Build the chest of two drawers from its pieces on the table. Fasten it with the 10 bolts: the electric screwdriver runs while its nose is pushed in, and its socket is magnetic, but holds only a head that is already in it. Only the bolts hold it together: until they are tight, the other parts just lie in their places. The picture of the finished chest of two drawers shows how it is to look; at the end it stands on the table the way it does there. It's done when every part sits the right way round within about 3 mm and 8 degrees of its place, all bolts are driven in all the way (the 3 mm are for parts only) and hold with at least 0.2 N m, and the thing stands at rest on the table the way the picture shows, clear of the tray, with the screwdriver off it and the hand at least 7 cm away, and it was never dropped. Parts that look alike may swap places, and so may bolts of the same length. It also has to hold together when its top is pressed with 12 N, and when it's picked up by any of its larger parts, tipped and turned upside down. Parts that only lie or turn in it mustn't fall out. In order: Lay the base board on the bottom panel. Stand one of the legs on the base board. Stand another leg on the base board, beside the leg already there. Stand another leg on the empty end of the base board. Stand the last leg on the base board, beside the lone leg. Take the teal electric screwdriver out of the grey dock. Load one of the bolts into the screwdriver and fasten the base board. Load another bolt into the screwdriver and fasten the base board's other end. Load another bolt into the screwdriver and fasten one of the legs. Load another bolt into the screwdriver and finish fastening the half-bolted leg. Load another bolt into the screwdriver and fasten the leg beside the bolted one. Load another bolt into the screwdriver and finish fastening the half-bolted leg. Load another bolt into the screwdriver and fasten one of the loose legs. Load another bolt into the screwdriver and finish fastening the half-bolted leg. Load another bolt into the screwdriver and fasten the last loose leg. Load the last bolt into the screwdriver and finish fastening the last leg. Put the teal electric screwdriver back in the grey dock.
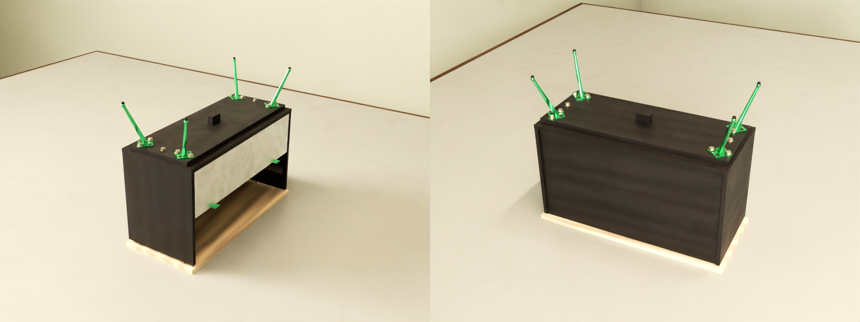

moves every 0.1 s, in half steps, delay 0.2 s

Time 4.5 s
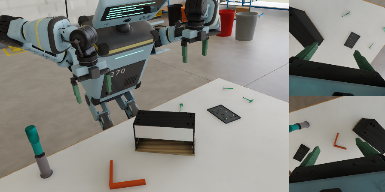C529 R447608444500600500580500560110e375550471 L549599501500600500580500560110e580579562

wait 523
R500502500 L500502500
hold
Re500488498 Le501492504
Re501480496
R500502500e501476496 L500502500
Re503476495 Le503488507
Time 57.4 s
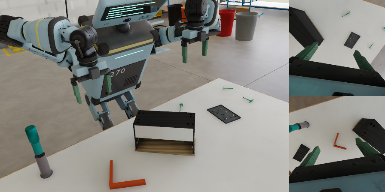C529 R447608444500600500580500560110e375548471 L549599501501600500580500560110e580577563

Re503470495 Le502482509
Re505468495 Le502478509
Re505466495 Le500478510
R500502500e507464495 Le500476510
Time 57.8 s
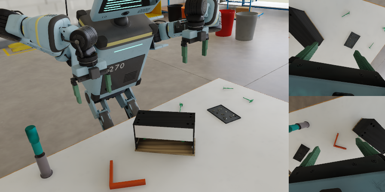C529 R447609444500600500580500560110e376542470 L549600501500600500580500560110e581573565

Re509462496 Le497474512
R500502500e509464496 Le497474512
Re509466496 Le496474511
R500500500e509468498 L500500500e494476511
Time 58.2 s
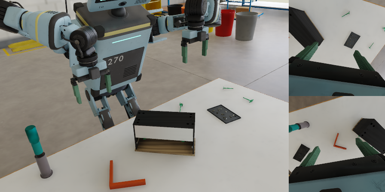C529 R447609444500600500580500560110e377534469 L549600501500600500580500560110e580568567

R500498500e508472500 Le494478509
Re506478499
R500498500 L500498500
R500496500e502488502 L500494500
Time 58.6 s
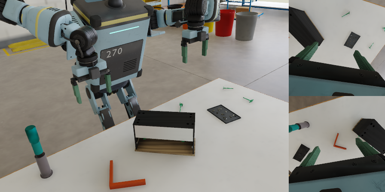C529 R447609444500600500580500560110e379528468 L549600501500600500580500560110e579563569

hold
L500494500
hold
hold
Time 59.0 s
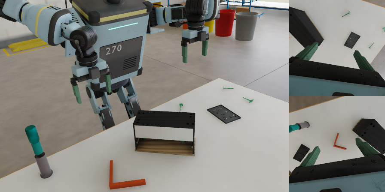C529 R447608444500600500580500560110e380526469 L549599501500600500580500560110e579562570

hold
hold
hold
hold
hold
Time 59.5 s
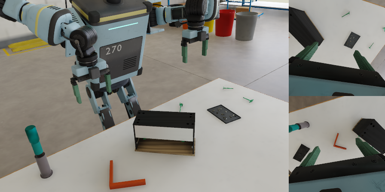C529 R447608444500600500580500560110e380526469 L549599501500600500580500560110e579562570

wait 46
B500497502
B500492504
B499487507
B499483510
B499479512
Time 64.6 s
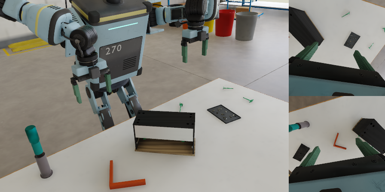C529 R447608443500600500580501560110e378526466 L548599501500600500580500560110e576562570

B500475514
B500472516
B499469517
B499466518
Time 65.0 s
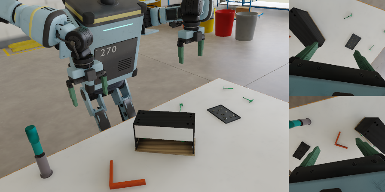C529 R444608437500600500577500563110e375526457 L543599499500600500577500563110e568562569

B499465520
B499464521
B499463521
B500462521
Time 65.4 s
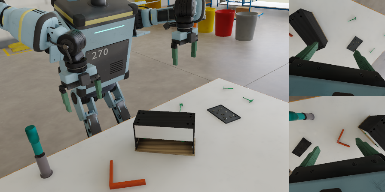C529 R440608428500600500574500568110e370526444 L535599496500600500574500568110e556562567

B500463521
B499464520
B499465519
B499467518
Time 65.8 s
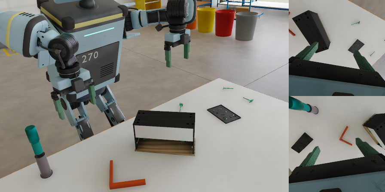C529 R437608418500600500569500572110e365526430 L527599491500600500569500572110e544562564

B499470517
B499473515
B500477513
B500481511
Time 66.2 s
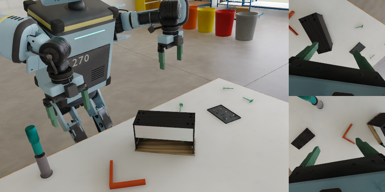C529 R434608409500600500565500576110e362526418 L521599488500600500565500576110e534562561

B499485509
B499489506
B500493504
hold
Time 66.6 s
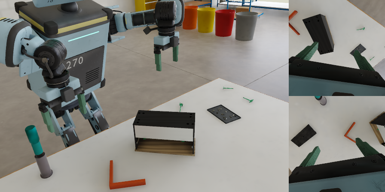C529 R433608405500600500563500578110e361526412 L517599485500600500563500578110e528562560

hold
hold
hold
hold
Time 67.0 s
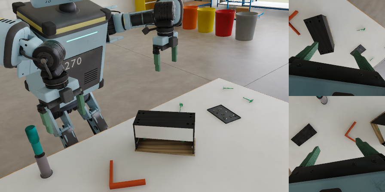C529 R433608404500600500562500578110e361526411 L517599485500600500562500578110e528562559

hold
hold
hold
hold
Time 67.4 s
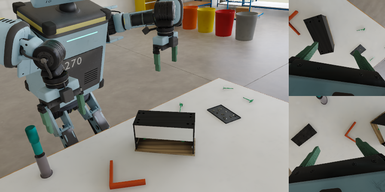C529 R433608404500600500562500578110e361526411 L517599485500600500562500578110e528562559

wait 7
R499500496498500500500
R498498491497500497500
R495496487495500495500
R492494480493498494500
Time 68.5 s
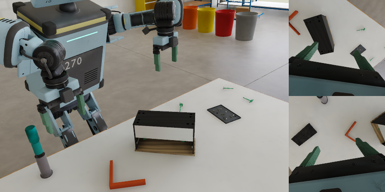C529 R433608403501600498562501578110e360526411 L517599485500600500562500578110e528562559

R491492474491498494500
R490490471490498492500
R489488467488498489500
R488488463486496489500
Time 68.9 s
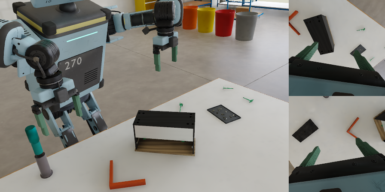C529 R431606398506600492561503579110e355527411 L517599485500600500562500578110e528562559

R486486460484496488500e462506506
R486486458482496488500
R486484458481494486500
R487482456479492483500
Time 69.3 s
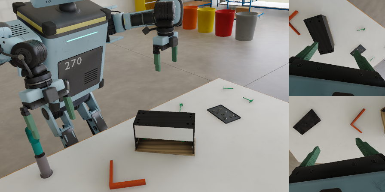C529 R428603389515597481559506580110e347529412 L517599485500600500562500578110e528562559

R489482457479492483500e450526506
R490482459477492483500
R496480462476490480500
R499478467476488480500e452540506
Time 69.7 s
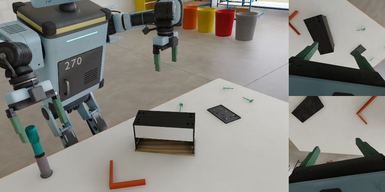C529 R426600380529590467555512582110e336535413 L517599485500600500562500578110e528562559

R504478472474486480500
R511476476472484478500
R520472484470482477500
R528468492468480477500
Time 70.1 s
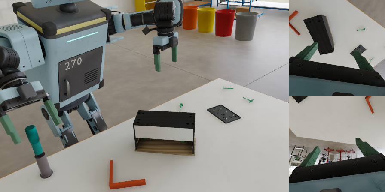C529 R427595374547576455549520585110e326546414 L517599485500600500562500578110e528562559

R535462497467478474500
R542454497465478474500
R542444493460478475500
R538442494456478474500
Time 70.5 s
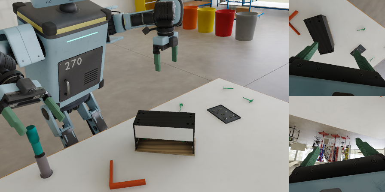C529 R434586372567553448540533585110e321558413 L517599485500600500562500578110e528562559

R535440501456474474500
R534436511458470475500e493514503
R535436518460468475500
R535440528462464476500
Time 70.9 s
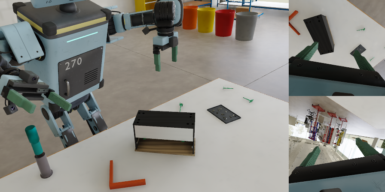C529 R442573373584522451532553578110e320562414 L517599485500600500562500578110e528562559

R532450540464462478500
R532460552463460482500
R530472562464458488500
R527484567462456494500
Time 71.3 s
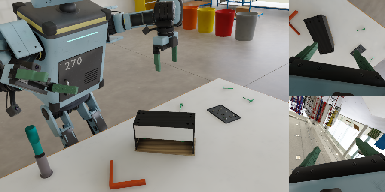C529 R449562381597497474521570569110e321568412 L517599485500600500562500578110e528562559

R523498572462456498500
R521514574461456502500e521518486
R517528575461456508500 Le500500500
R512536570461456512500e526506485
